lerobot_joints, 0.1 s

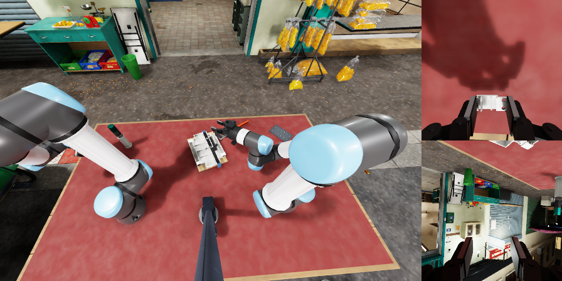R joints 14 3 152 226 61 -13, 404 -74 259, 68 68 -28, -72 69 -6, 46. L joints -60 14 123 137 90 33, 414 762 48, 1 0 -100, -100 -5 -1, 35. Camera -89 -4 852, 56 -4 -83, -6 -100 0
{"right_j1.pos": 14.4, "right_j2.pos": 3.1, "right_j3.pos": 152.2, "right_j4.pos": 226.5, "right_j5.pos": 61.3, "right_j6.pos": -12.9, "right_grip.pos": 53, "left_j1.pos": -59.7, "left_j2.pos": 13.9, "left_j3.pos": 123.1, "left_j4.pos": 136.9, "left_j5.pos": 90.2, "left_j6.pos": 33.0, "left_grip.pos": 40}

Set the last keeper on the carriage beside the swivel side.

{"right_j1.pos": 22.6, "right_j2.pos": 10.0, "right_j3.pos": 146.3, "right_j4.pos": 231.2, "right_j5.pos": 68.4, "right_j6.pos": -11.3, "right_grip.pos": 49, "left_j1.pos": -59.3, "left_j2.pos": 9.7, "left_j3.pos": 120.3, "left_j4.pos": 128.9, "left_j5.pos": 89.8, "left_j6.pos": 33.0, "left_grip.pos": 29}
